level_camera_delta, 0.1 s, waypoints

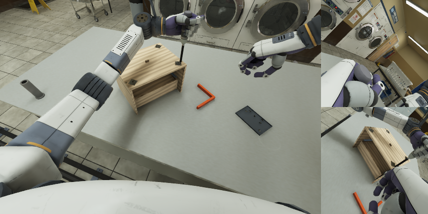R 296 288 333, 0 100 0, -91 0 42, 2, tips 18 34 107, 18 60 108, 6 43 74, -10 40 66, -21 39 60. L 149 209 502, 74 1 -67, -67 7 -74, 0, tips 35 -65 102, 20 -39 67, 5 -38 67, -9 -33 63, -22 -31 60. Base. Camera 582, 0 81 59, 100 0 0

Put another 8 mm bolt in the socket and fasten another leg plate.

R500501502500500500499t500501500i500499500m500500500r500500499l501500499 L499502503498500500500t500497498i501493489m499492489r499489492l500491488 B500500500
